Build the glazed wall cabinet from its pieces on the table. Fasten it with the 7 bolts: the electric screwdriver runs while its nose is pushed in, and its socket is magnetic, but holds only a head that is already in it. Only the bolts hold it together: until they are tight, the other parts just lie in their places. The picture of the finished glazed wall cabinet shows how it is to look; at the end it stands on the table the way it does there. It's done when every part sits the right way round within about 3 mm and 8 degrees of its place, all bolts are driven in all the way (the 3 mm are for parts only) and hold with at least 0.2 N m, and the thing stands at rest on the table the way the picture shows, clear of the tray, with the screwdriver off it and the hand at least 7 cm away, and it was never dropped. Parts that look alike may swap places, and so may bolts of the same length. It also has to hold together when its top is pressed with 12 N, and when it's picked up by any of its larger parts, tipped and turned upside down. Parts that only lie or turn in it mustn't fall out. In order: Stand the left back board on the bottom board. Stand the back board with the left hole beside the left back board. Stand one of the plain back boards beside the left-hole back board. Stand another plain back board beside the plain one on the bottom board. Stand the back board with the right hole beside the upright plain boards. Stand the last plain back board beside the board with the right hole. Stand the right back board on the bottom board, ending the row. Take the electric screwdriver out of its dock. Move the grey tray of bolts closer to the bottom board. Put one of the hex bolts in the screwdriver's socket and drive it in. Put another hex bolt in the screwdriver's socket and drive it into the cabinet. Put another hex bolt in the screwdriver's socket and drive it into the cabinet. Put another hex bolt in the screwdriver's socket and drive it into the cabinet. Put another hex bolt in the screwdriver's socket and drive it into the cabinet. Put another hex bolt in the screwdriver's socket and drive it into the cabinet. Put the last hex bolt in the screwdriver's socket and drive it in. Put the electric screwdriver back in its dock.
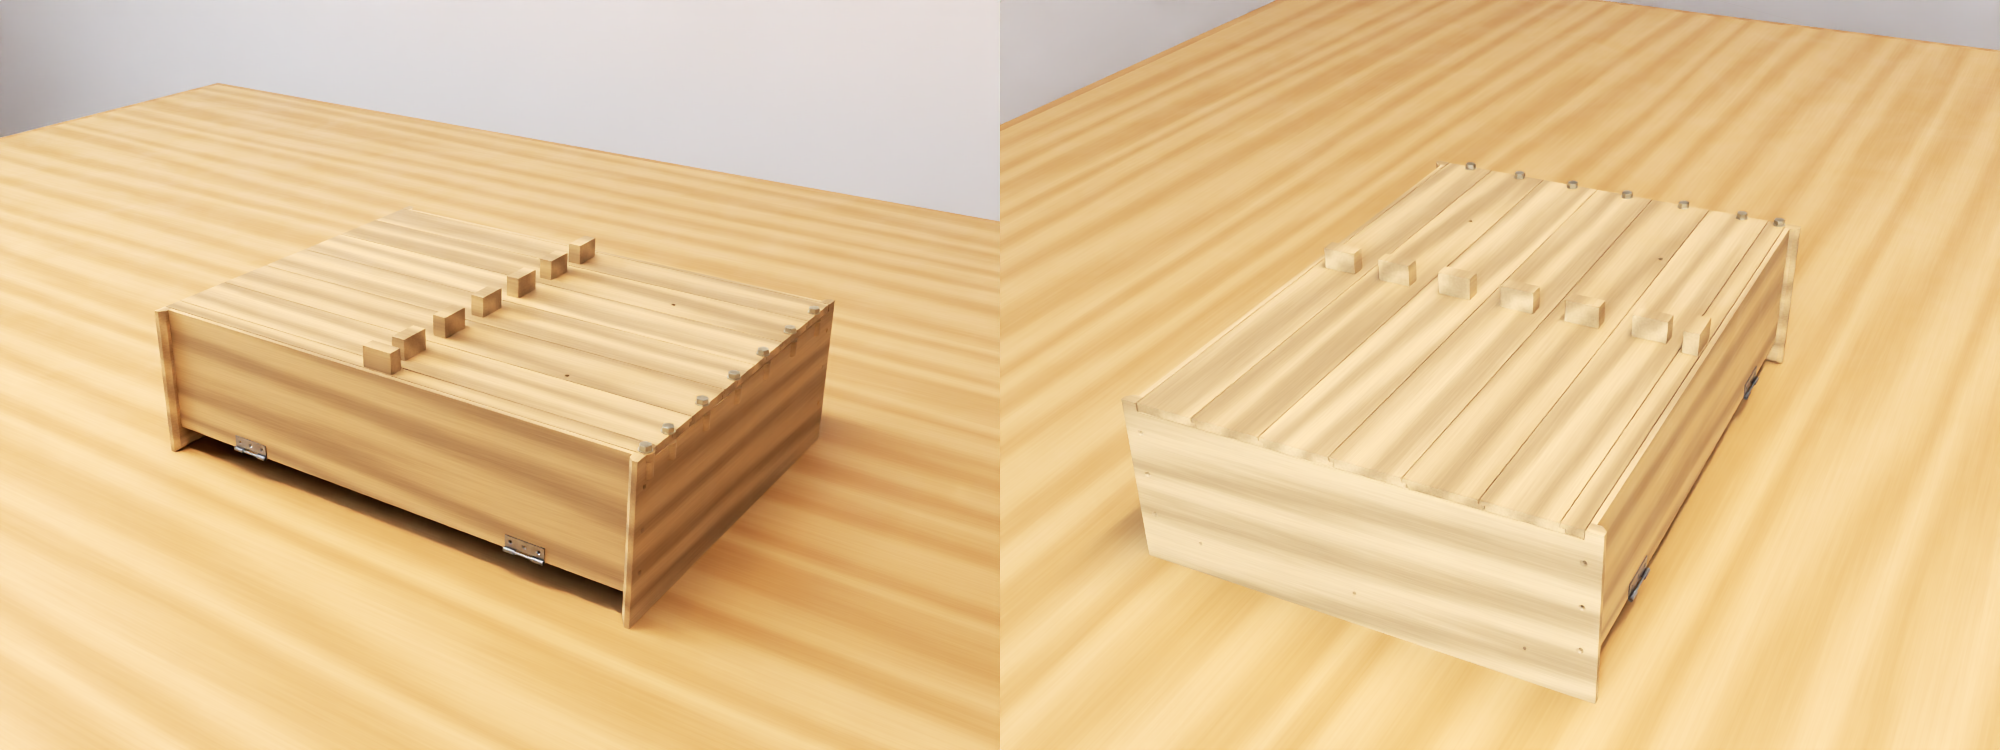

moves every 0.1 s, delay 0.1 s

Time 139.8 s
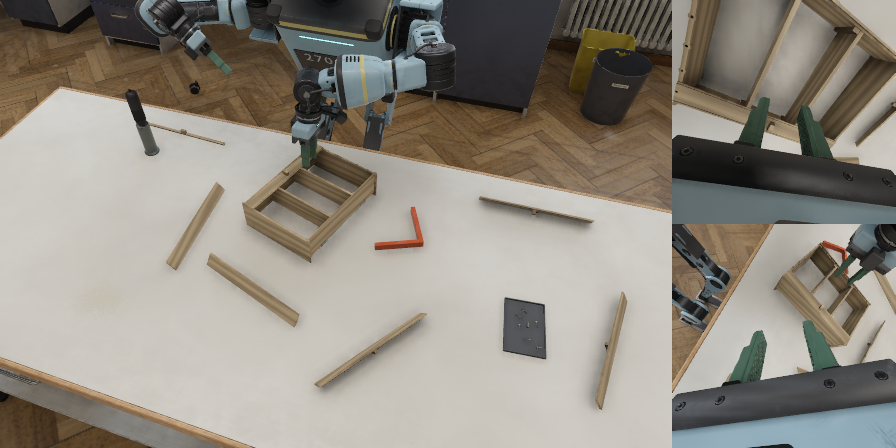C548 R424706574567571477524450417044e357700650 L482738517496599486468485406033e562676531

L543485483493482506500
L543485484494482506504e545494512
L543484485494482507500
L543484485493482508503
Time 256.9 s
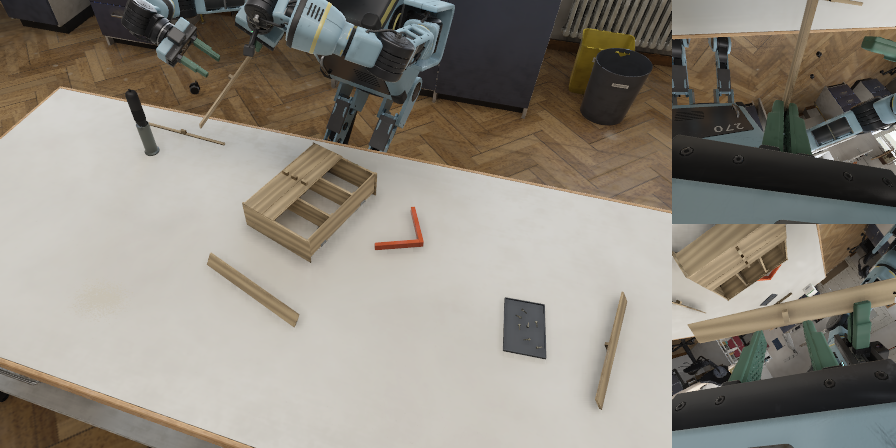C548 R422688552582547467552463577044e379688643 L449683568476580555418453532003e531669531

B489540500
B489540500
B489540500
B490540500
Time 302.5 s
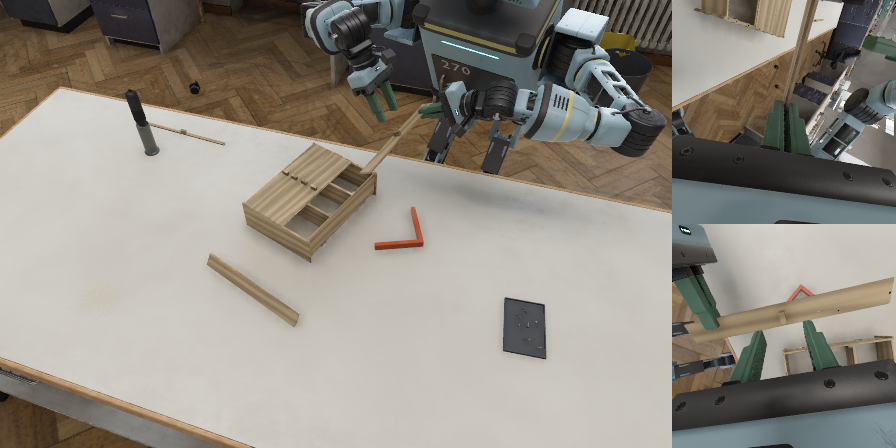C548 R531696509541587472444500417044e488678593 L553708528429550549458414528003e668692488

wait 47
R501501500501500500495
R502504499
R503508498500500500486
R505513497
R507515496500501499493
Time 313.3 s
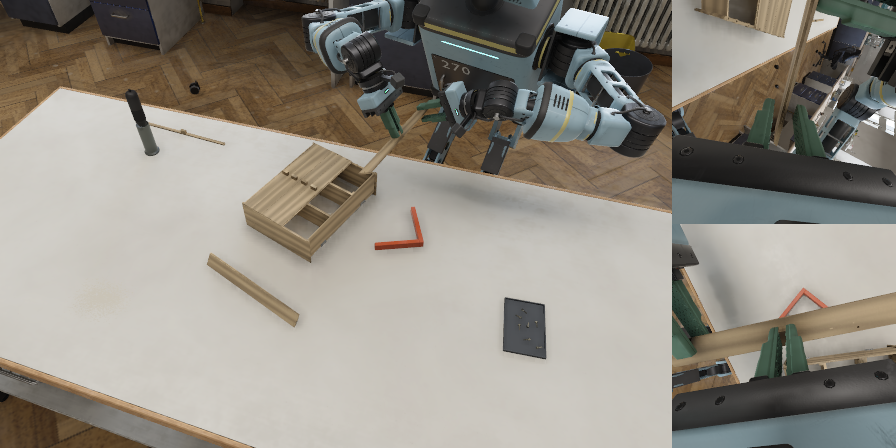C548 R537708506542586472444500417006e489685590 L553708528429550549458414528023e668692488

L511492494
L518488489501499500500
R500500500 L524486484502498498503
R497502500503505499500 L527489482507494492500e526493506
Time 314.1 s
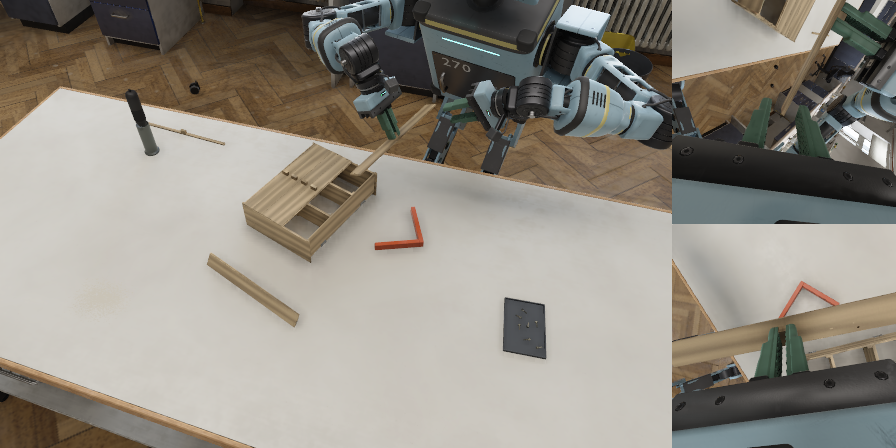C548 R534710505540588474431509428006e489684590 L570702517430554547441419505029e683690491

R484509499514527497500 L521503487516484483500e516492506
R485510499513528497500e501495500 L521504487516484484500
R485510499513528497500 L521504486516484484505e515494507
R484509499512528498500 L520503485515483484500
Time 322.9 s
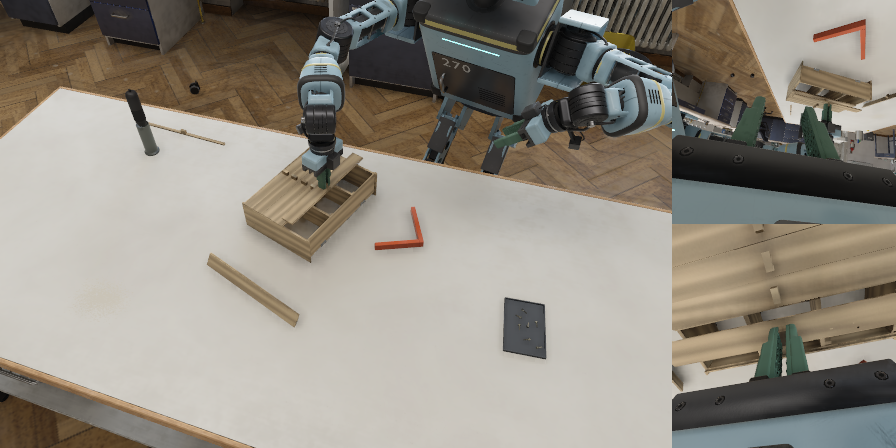C548 R490749504500600500560500580006e497687580 L598706499442571539444500417043e702684500

R500514500
R500511500
R500507500
R500504500
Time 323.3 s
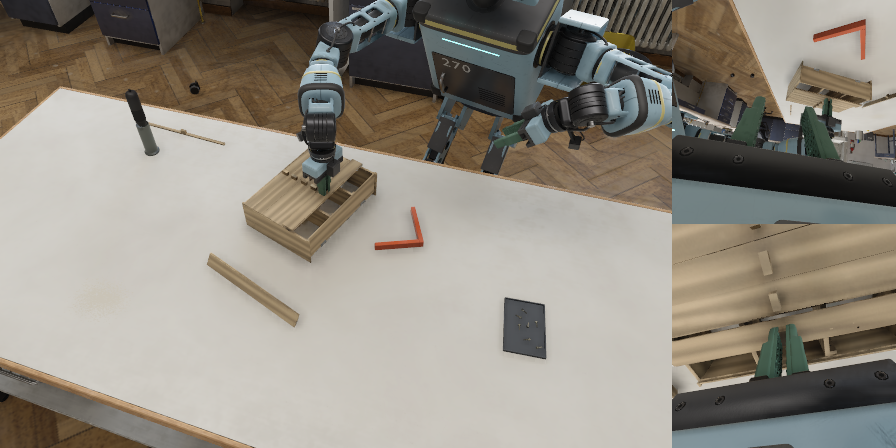C548 R490755503500600500560500580006e497690580 L598706499442571539444500417043e702684500

R500503500
R500502500
R500502500
hold
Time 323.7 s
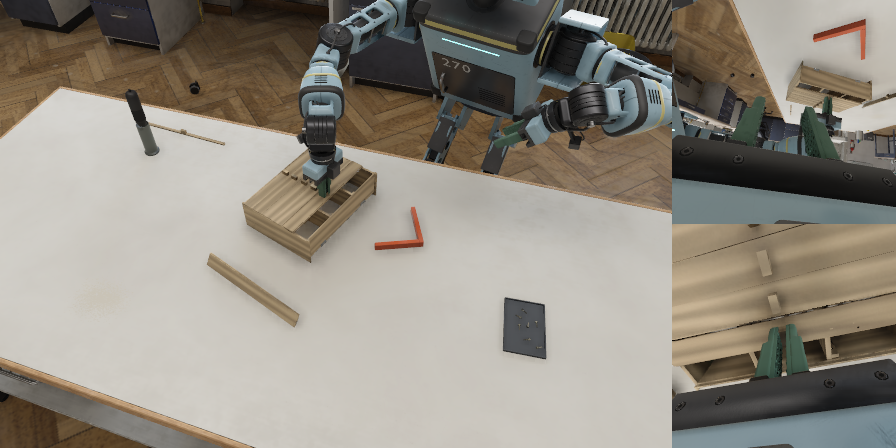C548 R490756503500600500560500580006e497691580 L598706499442571539444500417043e702684500

R499500501
hold
R498500501
hold
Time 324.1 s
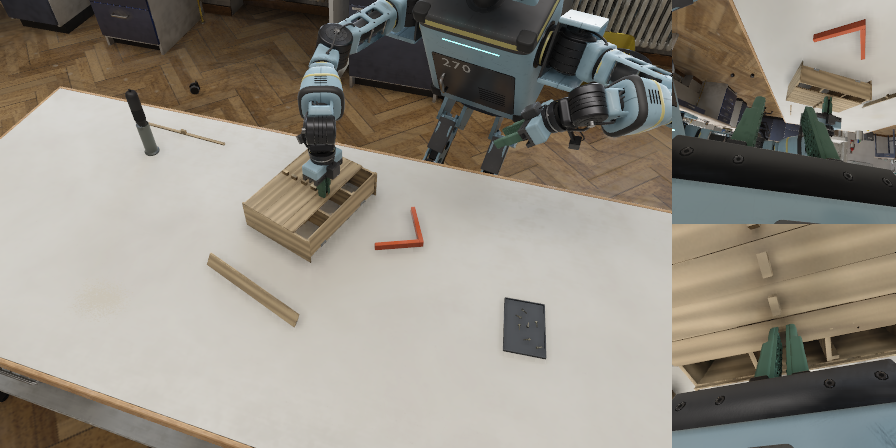C548 R490757504500600500560500580006e497691580 L598706499442571539444500417043e702684500

hold
hold
R500501500
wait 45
R500501500500500500515
hold
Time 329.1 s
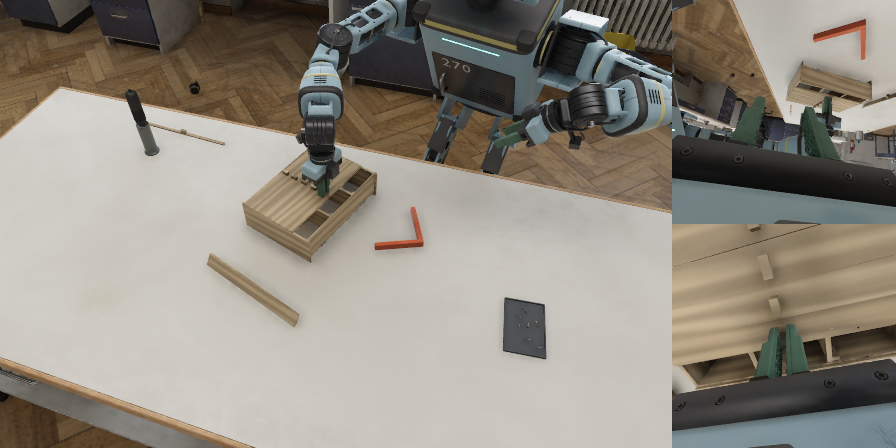C548 R490757504500600500560500580006e497691580 L598706499442571539444500417043e702684500

hold
hold
R500496500
R500489500
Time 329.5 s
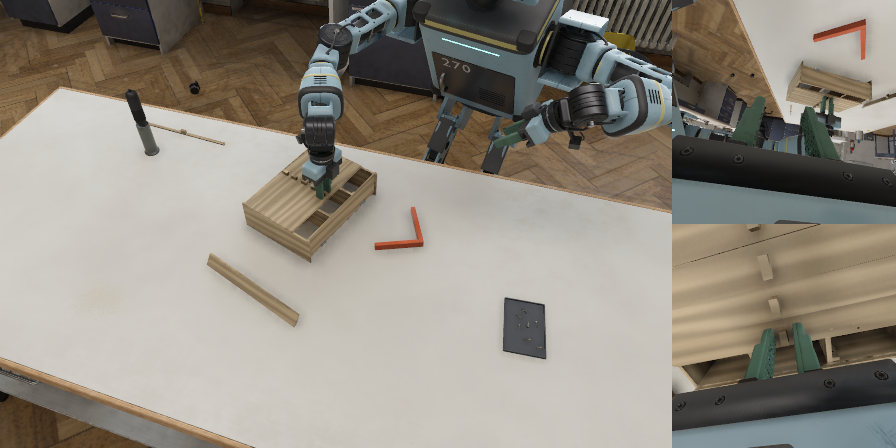C548 R490757504500600500560500580021e497691580 L598706499442571539444500417043e702684500

R499480502500499501500
R496471507500496502505e493480509
R490468515499492504506
R481472526497486508500
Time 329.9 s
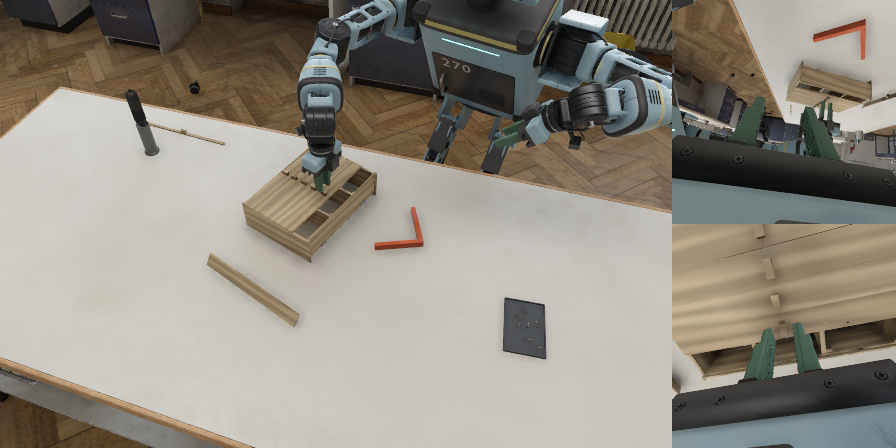C548 R489749505498600500558501581027e495686582 L598706499442571539444500417043e702684500

R475478534497482511505
R473481537498480512500e474480544
R473481538499480513505
R474480538500481513500
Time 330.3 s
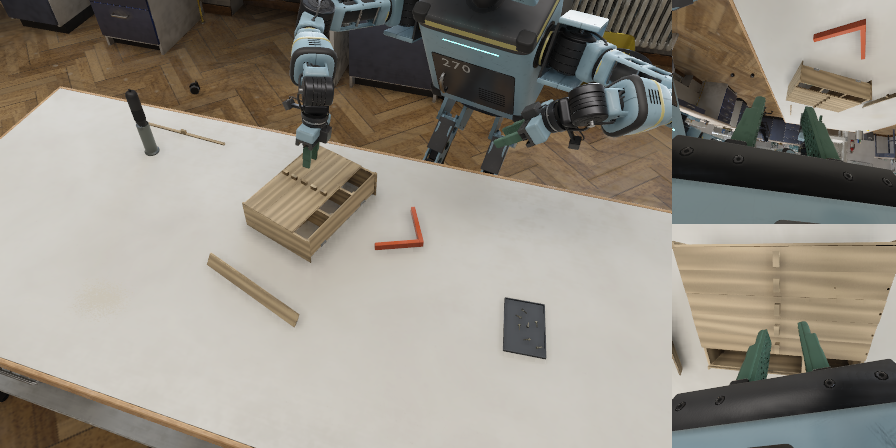C548 R479738519484598493535512593032e484677599 L597706499441571539444500417043e702684500

R473480539501481513505
R473480538502481514500e488488544
R473480537503481515504
R474480536504482515500
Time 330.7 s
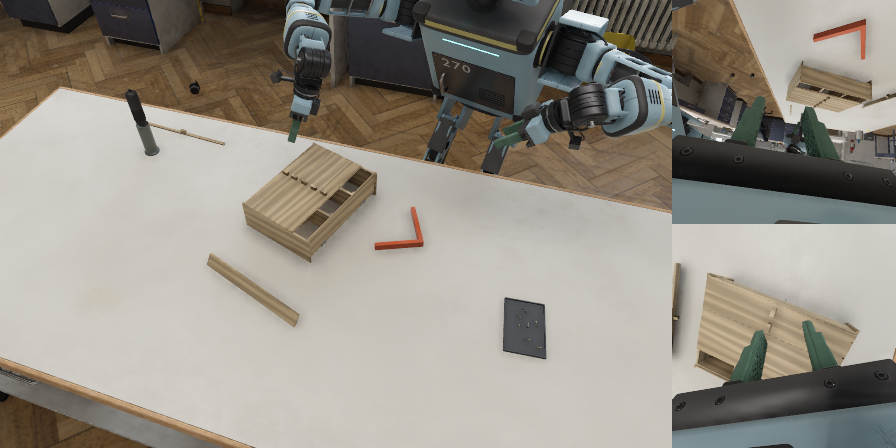C548 R467730536467593486503515599042e476671619 L597706499441571539444500417043e702684500

R474480537505483515505
R473479538505483515500
R474478538506483515505
R475478538507484515500e498514544
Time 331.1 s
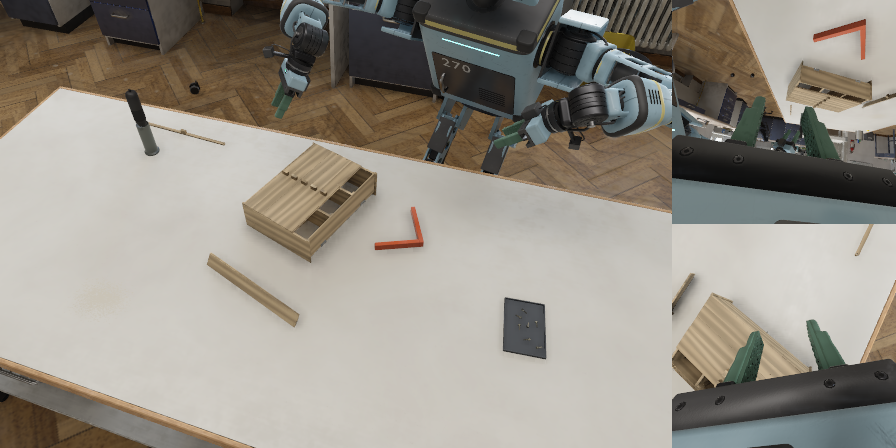C548 R456720552450585480473507596051e473671639 L598706499441571539444500417043e702684500

R476479536507485516504
R476481535507486516500e503520541
R478483532507488514500
R483485525506491511500
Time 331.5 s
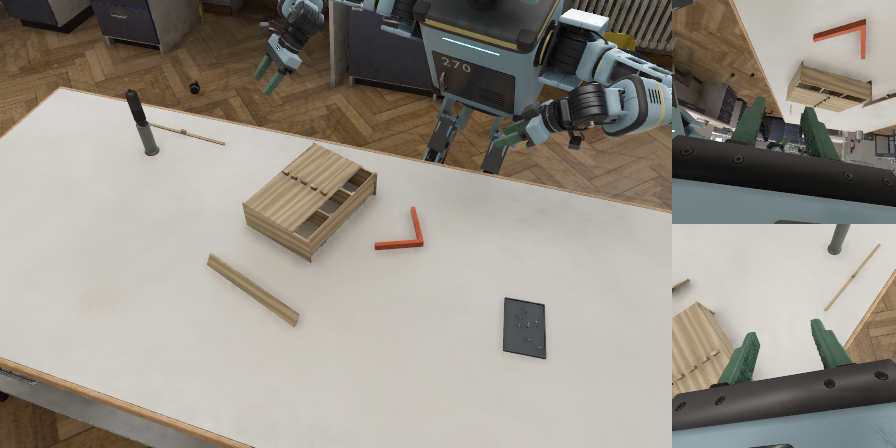C548 R445711568437574475452488587060e474678658 L598706499442571539444500417043e702684500

R488487516504494508503
R492494510503496505500
R496497505502498503500
R498499502
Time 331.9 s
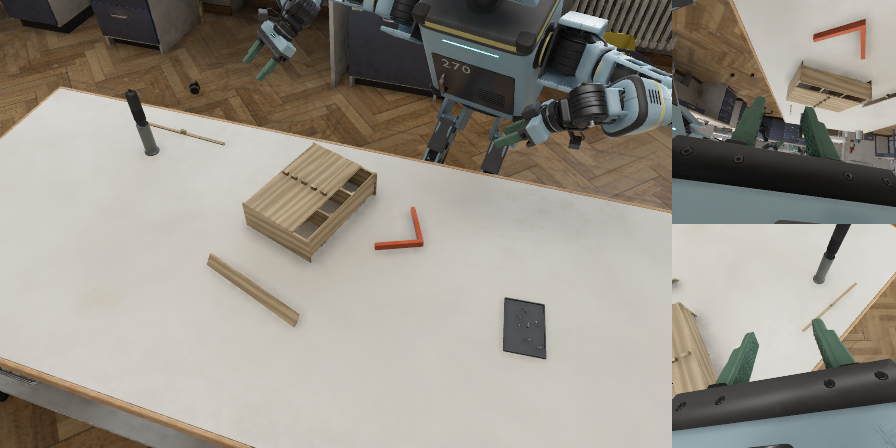C548 R439706576431567473445476580063e475682667 L598706499441571539444500417043e701685500

hold
hold
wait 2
B500499501
B499498504
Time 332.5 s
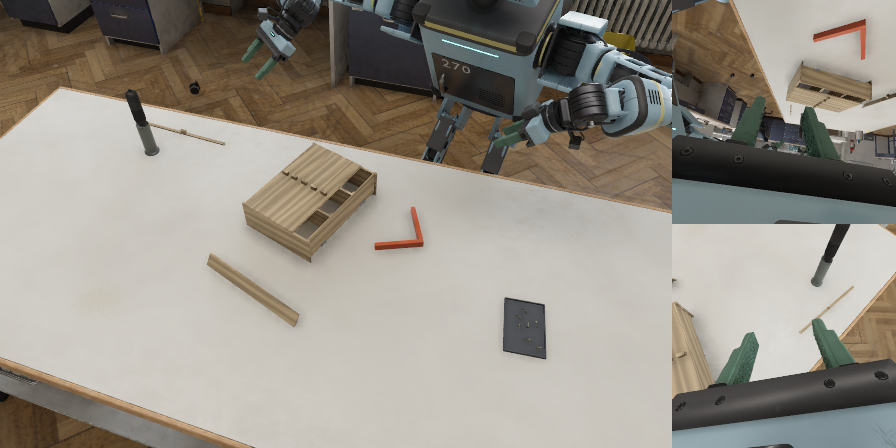C548 R439706577430566473445475579063e476683668 L598706499442571539444500417043e701685500

B498496508
B496493512
B495490516
B495487520
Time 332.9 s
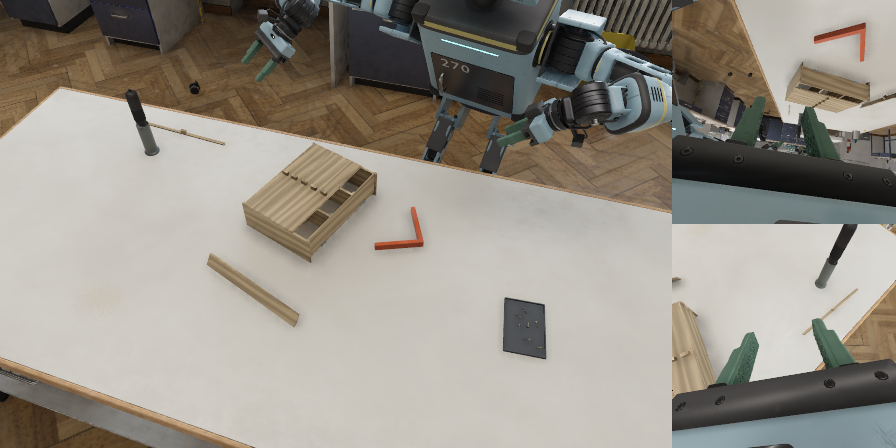C548 R439706574431566471443474578063e474683666 L600706501440571538447500415043e703685504

B494485524
B492483528
B491481532
B491479535
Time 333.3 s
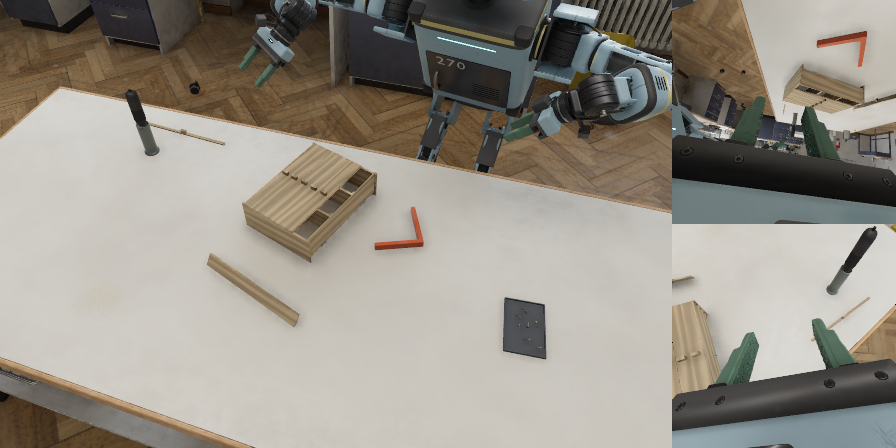C548 R439706567434566466437474573063e467683662 L605706506438571533453500412043e707685516

B490477538
B489474542
R500500500 B488472546
B488471548
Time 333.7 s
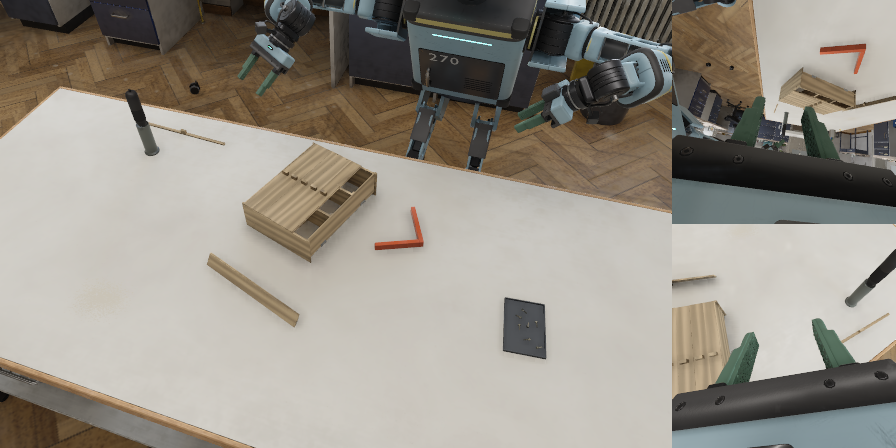C548 R440706555438566458428474565063e457683653 L613706515434571525465500407043e713685536

L499500500 B487469551
B487467554
B486466556
B485464558
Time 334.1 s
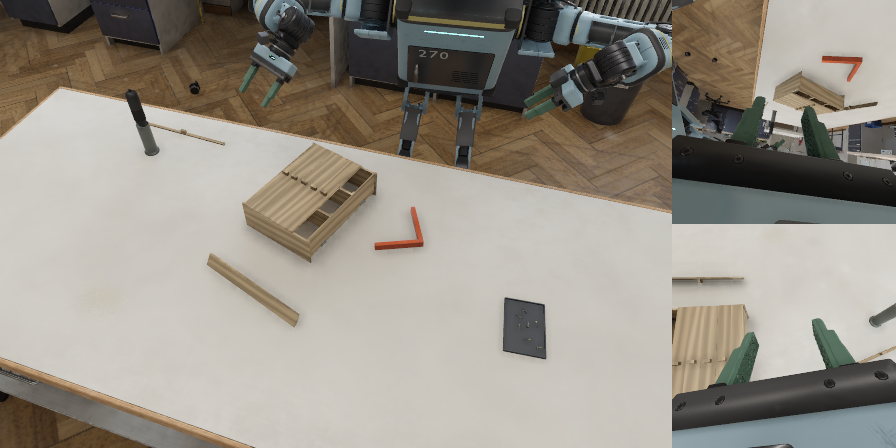C548 R444706540446566449419475553063e445683640 L621706528431571514480500402043e716685564

B485463560
B485462561
B484462563
B484461565
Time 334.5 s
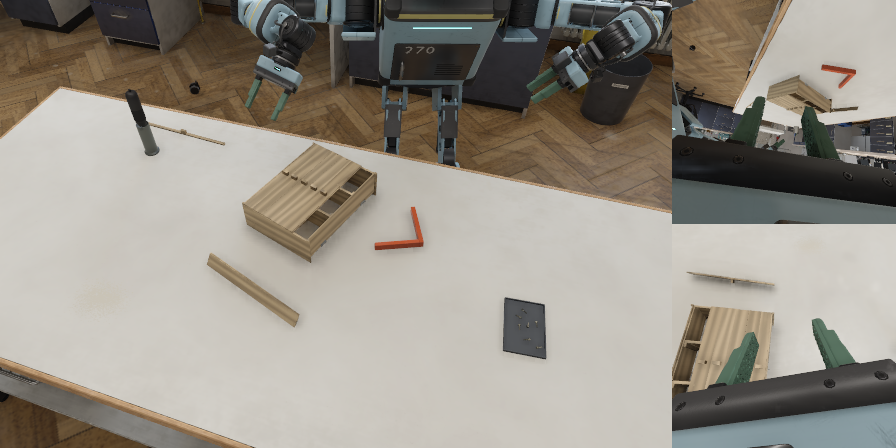C548 R451706524456566439411475537063e434683623 L627706545429571501498500400043e714685598

B484460566
B484459566
B484459566
B484459566
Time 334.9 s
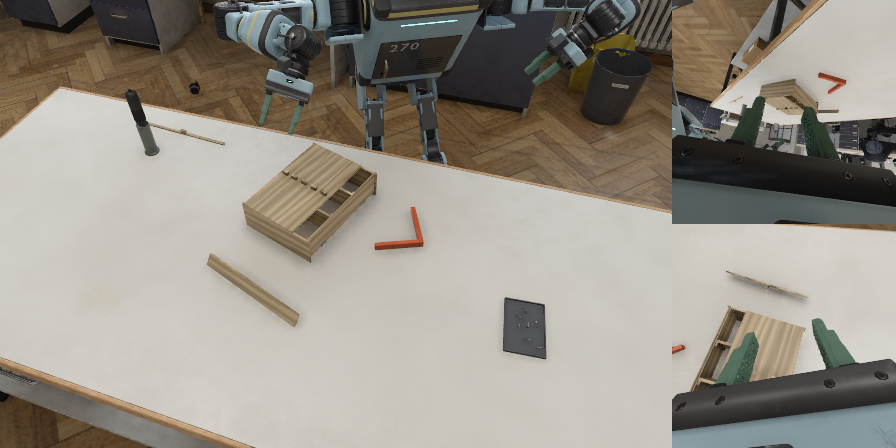C548 R463706508469566432405475518063e426682601 L631706564431571487519500402043e706685633

B484459567
B484460566
B483460565
B484461565
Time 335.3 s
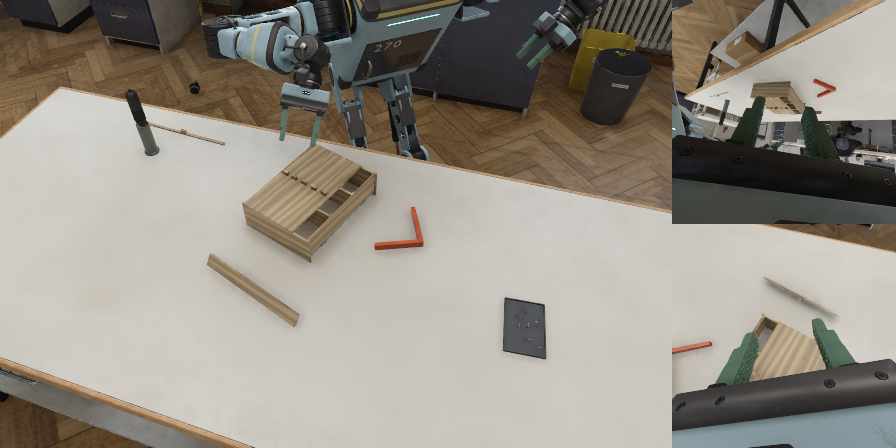C548 R477706495484566427403475498063e423682579 L630706583435571473538500407043e690685666

B484461564
B485462562
B485463560
B485464559
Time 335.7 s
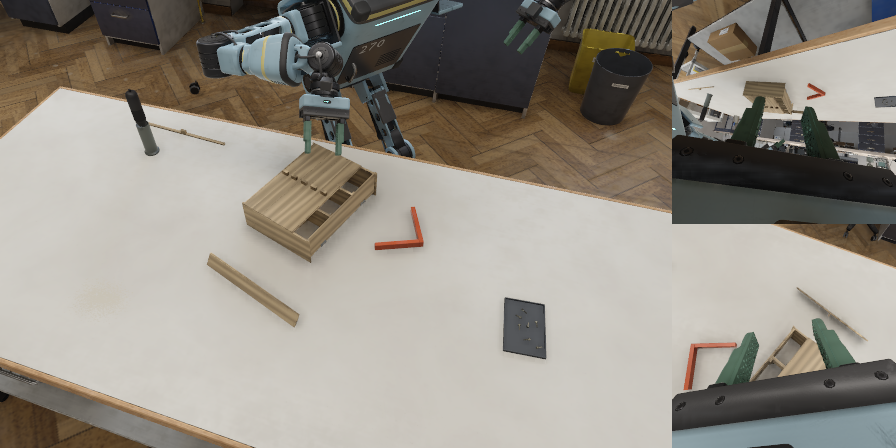C548 R493706485498566425405475480063e423682557 L626706602441571461555500417043e668685695

B486465557
B486467555
B487468552
B487470549
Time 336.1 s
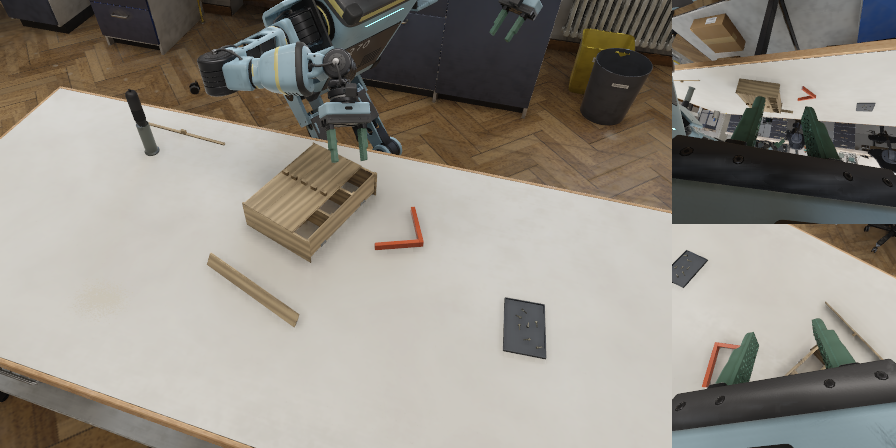C548 R509706479511566426410475464063e428683537 L620706617449571452569500427043e645685716

B488472546
B489474543
B490476540
B490478537
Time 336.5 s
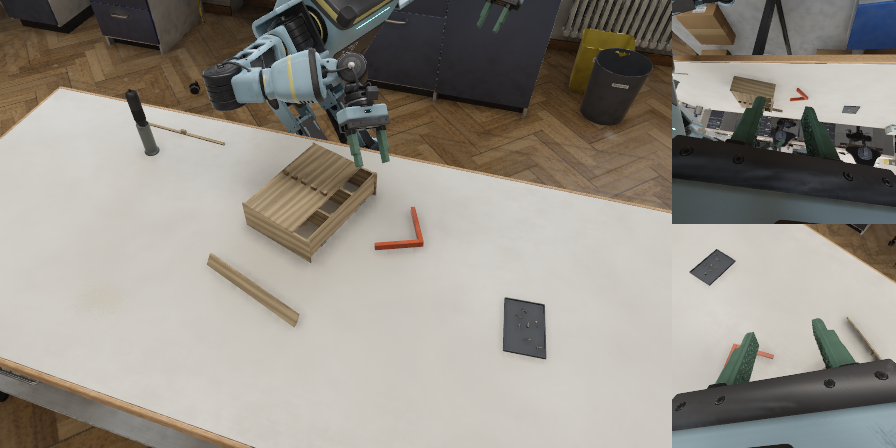C548 R522706477521566428416475452063e434683522 L613706628456571445578500438043e623685731

B491480533
B492482529
B493484526
B494487522
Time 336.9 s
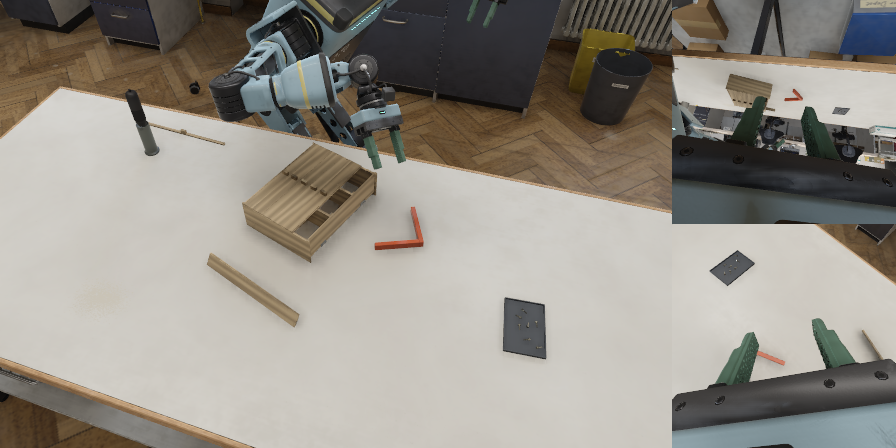C548 R531706476528566431421475444063e439683512 L607706636462571441584500445043e606685739

B495490518
B496492514
B498494510
B499497505
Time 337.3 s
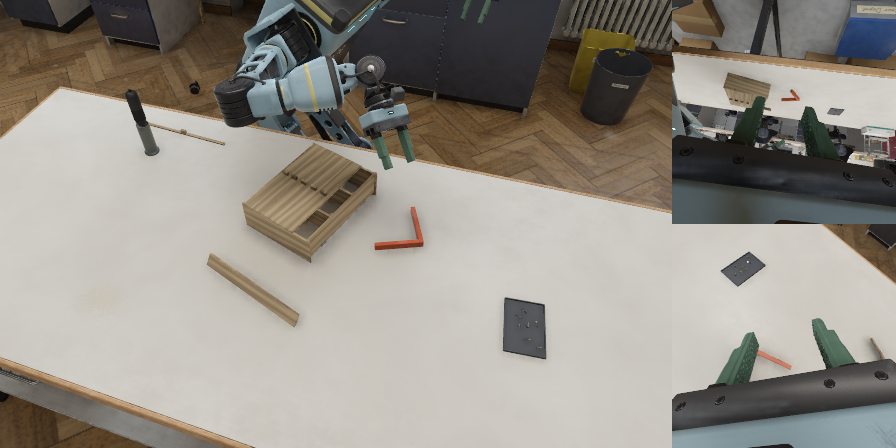C548 R536706476532566432424475440063e443683507 L603706640465571439587500450043e596685743

hold
hold
hold
hold
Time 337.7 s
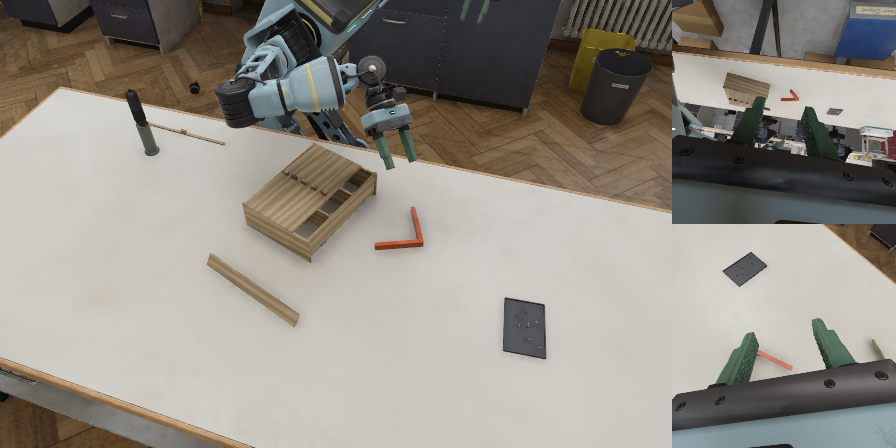C548 R537706476532566432425475439063e444683506 L603706640465571439587500450043e595685743

hold
hold
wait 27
R497503498501500501500
R489508492502501503500
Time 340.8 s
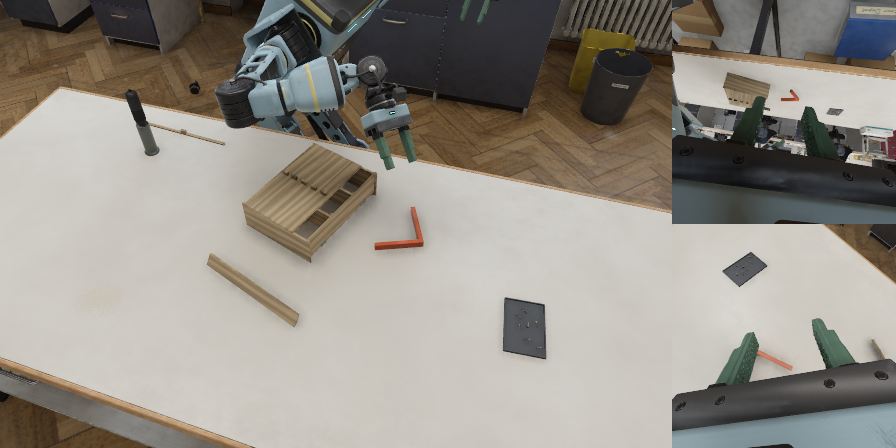C548 R537706476532566432425475439063e444683506 L603706640465571439587500450043e595685743

R479515485503501506500
R470522479504501509500
R464527475505502510500
R463528475506502511500
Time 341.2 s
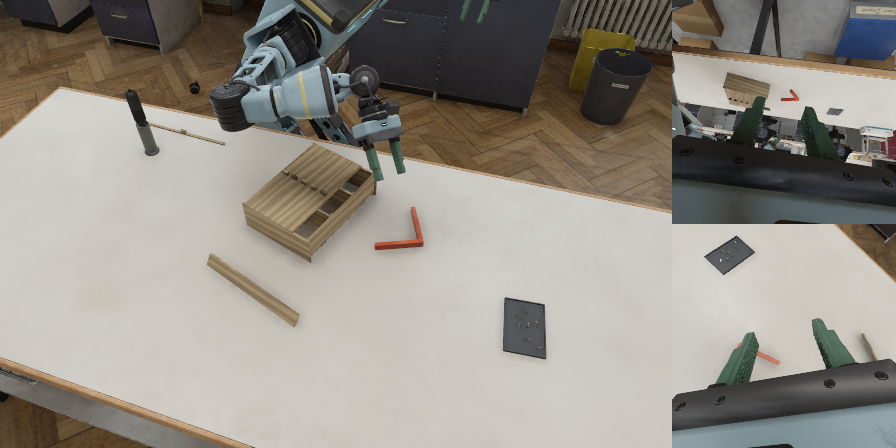C548 R529712470525572435426471439063e439686507 L603706640465571439587500450043e595685743

R464528476506502511500
R464528475506502511500
R464528475506501511500
R463529475506501510500
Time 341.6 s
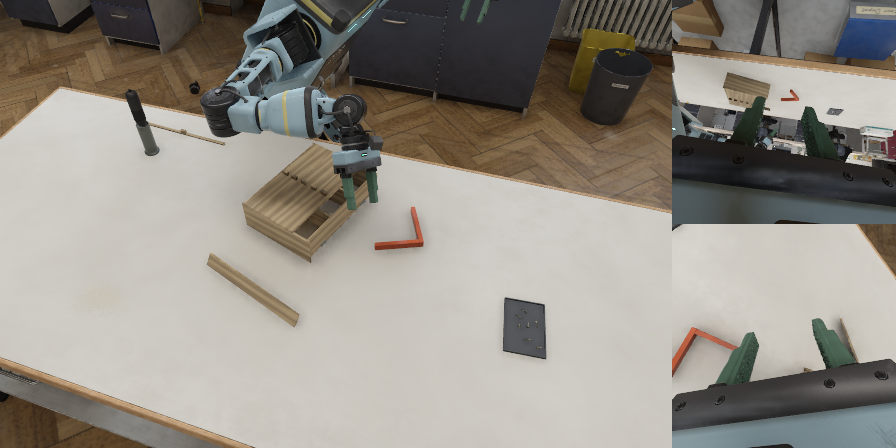C548 R512725459511580442430465438063e432691509 L603706640465571439587500450043e595685743

R464529475506501510500
R464529475506501510500
R465528475507502510500
R465528475507502510500
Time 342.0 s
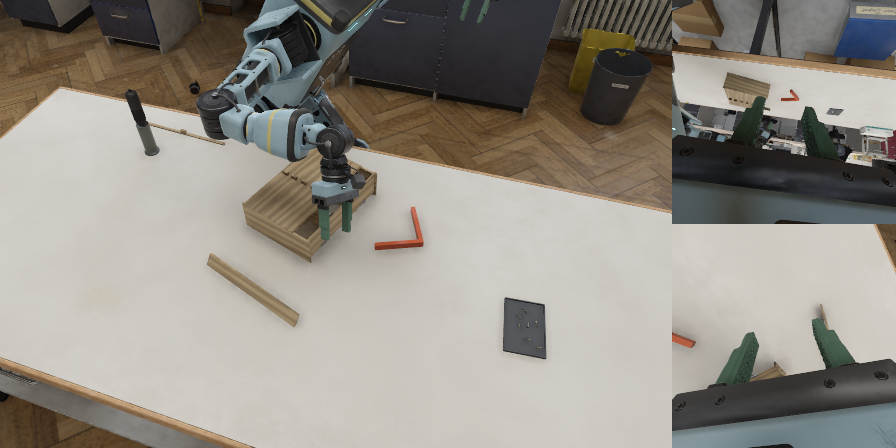C548 R496737448497586450435460435063e429694510 L603706640465571439587500450043e595685743

R465528476506501510500
R465527477506501510500
R469524479506501509500
R474519484505501507500
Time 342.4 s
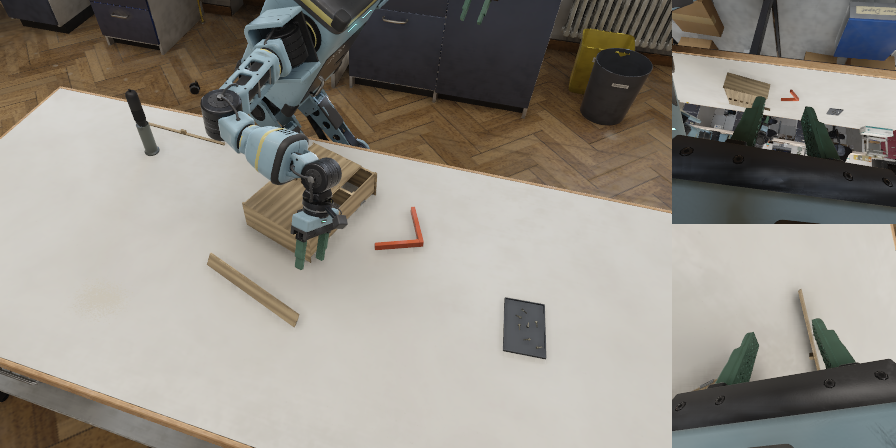C548 R481750437483590459440458432063e432694509 L603706640465571439587500450043e595685743

R480513488504500505500
R485509492503500504500
R490507495
R494505496501500501500
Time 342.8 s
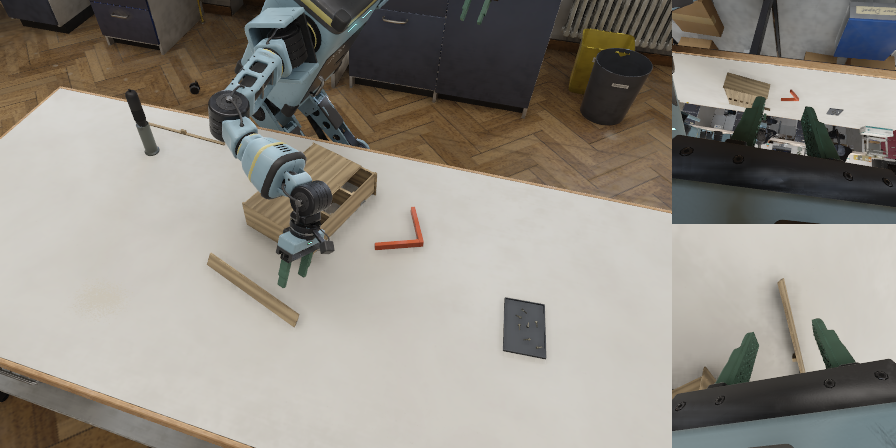C548 R471756432475590466443457430063e436694508 L603706640465571439587500450043e595685743

R496503497501501501500
hold
hold
hold
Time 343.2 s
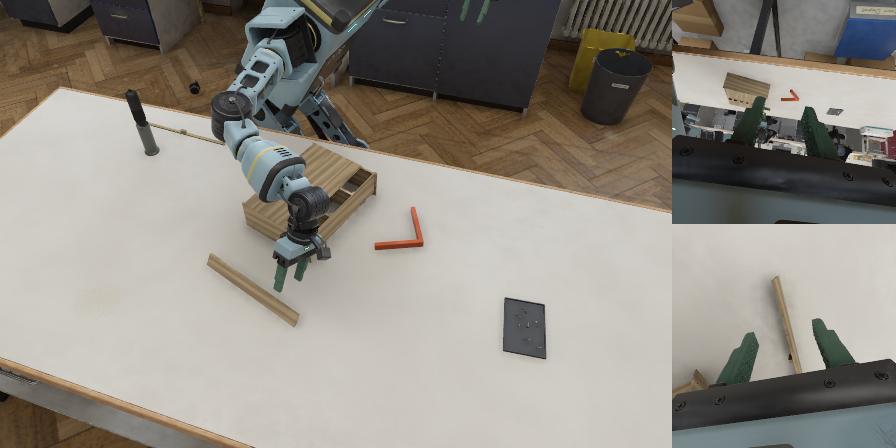C548 R469758430473591467443458430063e437694507 L603706640465571439587500450043e595685743

hold
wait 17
R500502499500500500490
R499507497
R497514494500499500473
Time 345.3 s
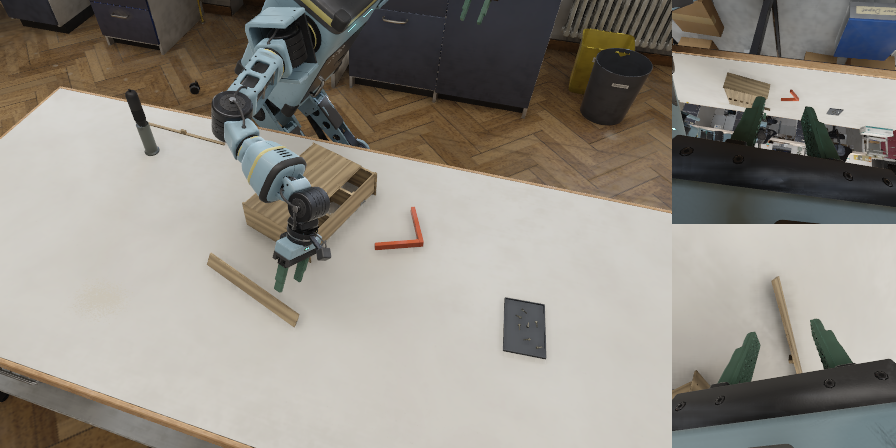C548 R469759430473590467443457430054e437694507 L603706640465571439587500450043e595685743

R496520491
R495523490500500500485e513500496
R496522491
R497518492
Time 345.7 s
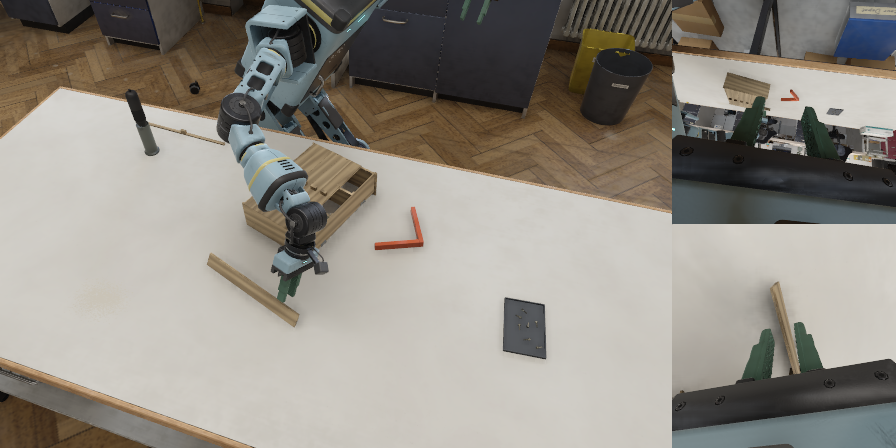C548 R468767426473591467443457429025e441695506 L603706640465571439587500450043e595685743

R496515494
R497511496
R498508497
R498505498
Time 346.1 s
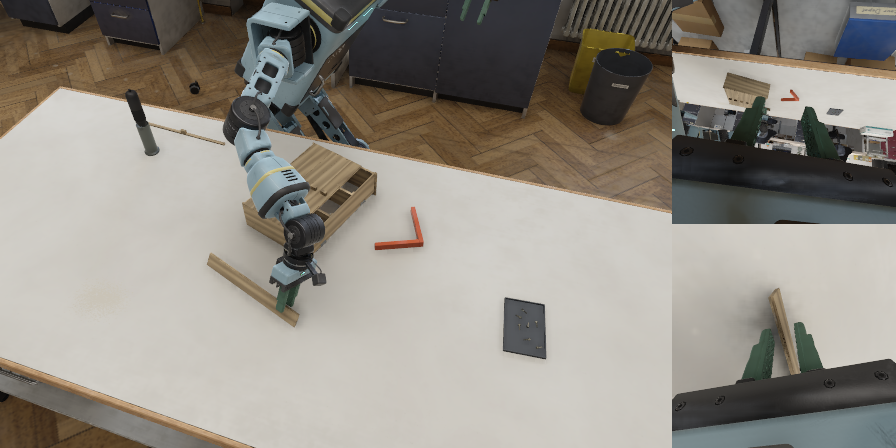C548 R466773424473590467444457429025e445696505 L603706640465571439587500450043e595684743

R499503499
hold
hold
R500500500
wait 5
R500500500500500500485
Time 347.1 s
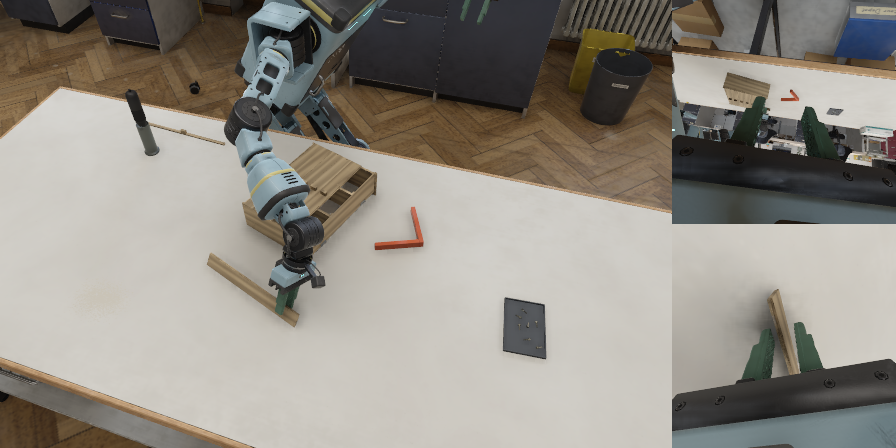C548 R466775423473590467444457429025e446697505 L603706640465571439587500450043e595684743

R500499500
hold
hold
R499500500500500500490
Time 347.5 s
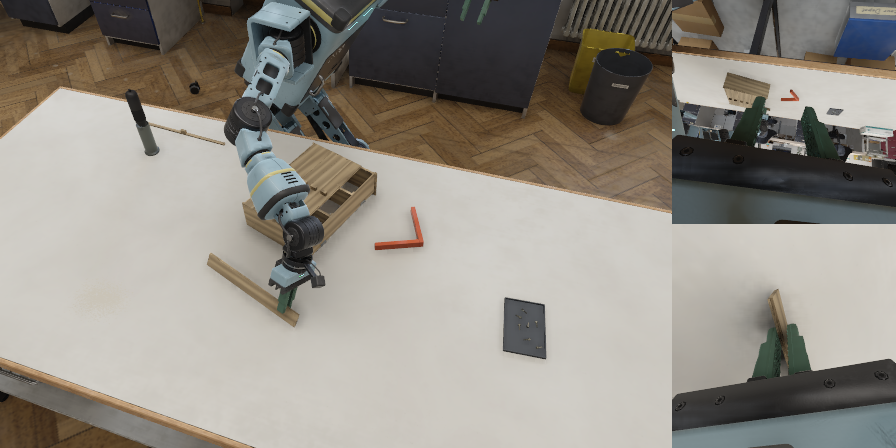C548 R466774423473590467444457429009e446697505 L603706640465571439587500450043e595684743

hold
hold
hold
hold
R500500500500500500500
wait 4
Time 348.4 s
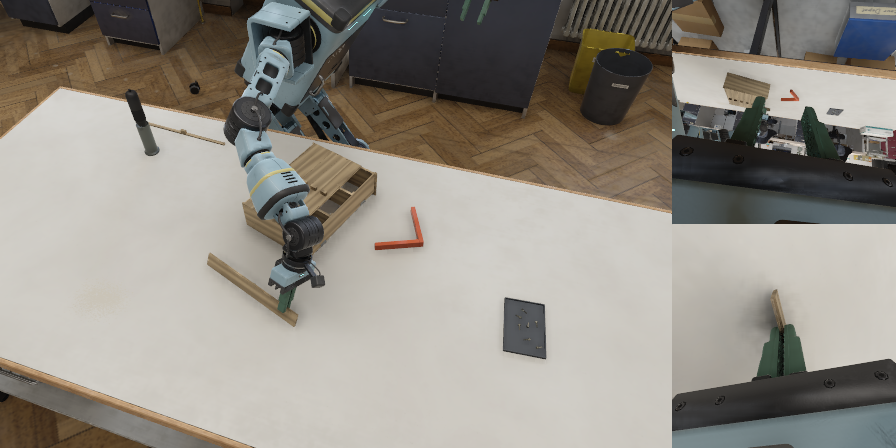C548 R466774423473590466444457429003e446697505 L603706640465571439587500450043e595684743

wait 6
R500497501
R500491501
R501483501
R502476501
R507471507502500499500
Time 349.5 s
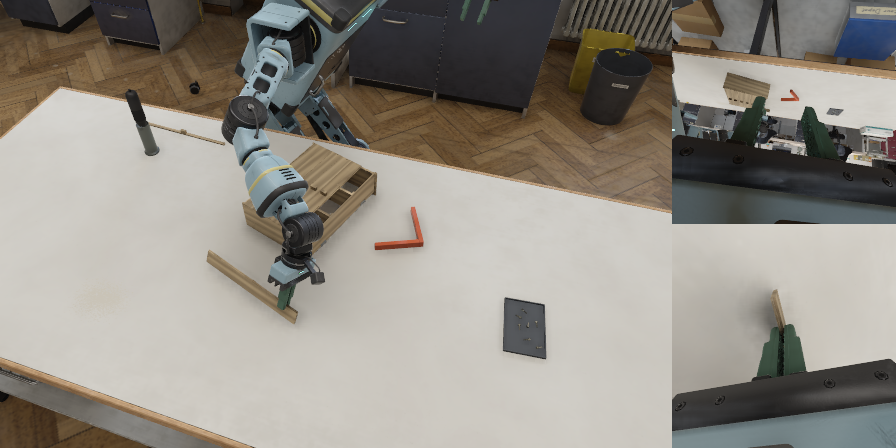C548 R466770424474590466444457429003e444696505 L603706640465571439587500450043e595684743

R514468517504499498500
R522469527505498496500
R527473533507498495500
R531476537508498495500
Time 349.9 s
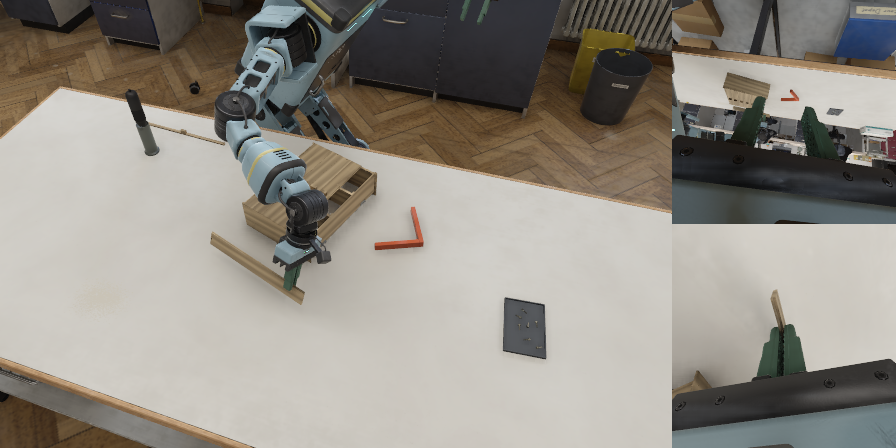C548 R472757431477593470443463427003e438693507 L603706640465571439587500450043e595684743

R533477538509498494500
R532477538509497494500
R531477538509497494500
R532477537509498493500
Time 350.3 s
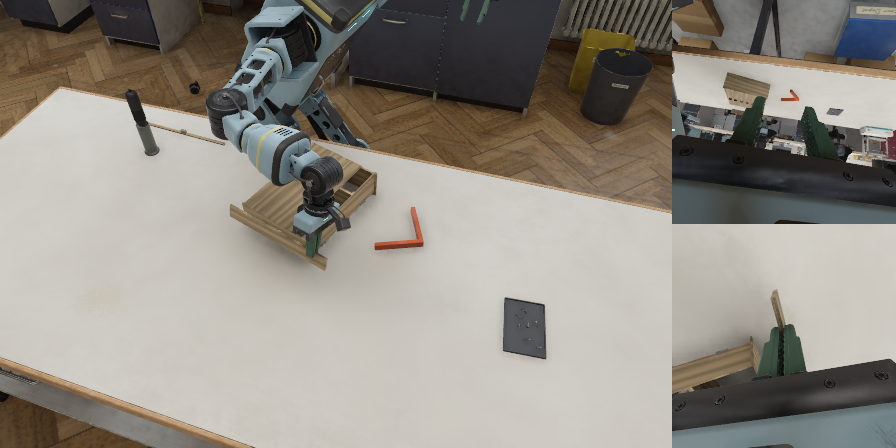C548 R485746447486597481444476421003e435692508 L603706640465571439587500450043e595684743

R533476538509498493500
R533476539509497493500
R533476539509497493500
R534478539509497493500
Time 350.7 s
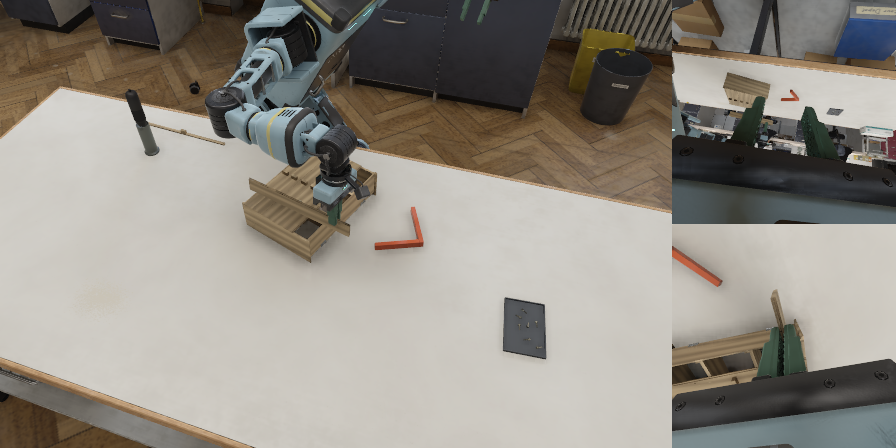C548 R499736463497600492445492417003e436691508 L603706640465571439587500450043e595684743

R535479538509497493500e511491497
R535480538509497493500 Le500502500
R535480538509497493500e513491497
R533481539508497493500 Le501503500
